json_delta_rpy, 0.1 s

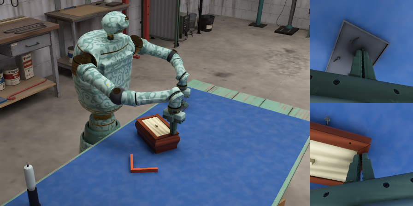R 646 -161 112, 0 0 -100, 100 -1 0, 6. L 440 290 15, 0 0 -100, 94 33 0, 2. Base. Camera 1428 -1550 1087, -48 75 -45, 83 55 2

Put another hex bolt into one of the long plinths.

{"right": {"grip": 0.05}, "left": {"grip": 0.04}}
